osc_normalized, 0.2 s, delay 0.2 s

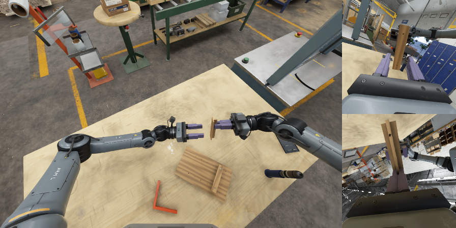R 410 -214 286, 0 98 -19, -96 6 29, 5. L 399 -151 234, 1 -98 19, -95 5 30, 46. Base. Head 0 64. Camera 223 -1 789, 44 0 -90, 0 -100 0

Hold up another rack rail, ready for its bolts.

[0.000, 0.000, 0.000, 0.000, 0.000, 0.000, 1.00, 0.000, 0.000, 0.000, 0.000, 0.000, 0.000, 0.03, -0.002, 0.002, 0.000, 0.000, 0.000]
